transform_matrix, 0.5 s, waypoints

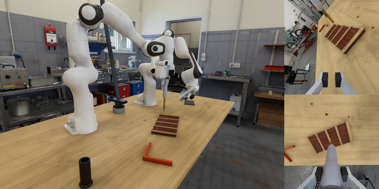R 397 25 294, 1 1 -100, 0 100 1, 34. L 447 300 140, 15 -90 -41, -73 18 -66, 14. Camera 904 -931 464, -57 79 -23, 81 59 2
right matrix: -1.000 0.000 0.011 0.397 0.000 1.000 0.011 0.025 -0.011 0.011 -1.000 0.294; gripper: 0.034
left matrix: -0.672 -0.726 0.148 0.447 -0.394 0.180 -0.901 0.300 0.627 -0.664 -0.407 0.140; gripper: 0.014

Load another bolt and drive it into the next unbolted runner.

right matrix: -1.000 -0.009 0.009 0.383 -0.009 1.000 0.003 -0.003 -0.009 0.002 -1.000 0.252; gripper: 0.025
left matrix: -0.976 -0.181 0.121 0.430 -0.206 0.591 -0.779 0.374 0.069 -0.786 -0.615 0.140
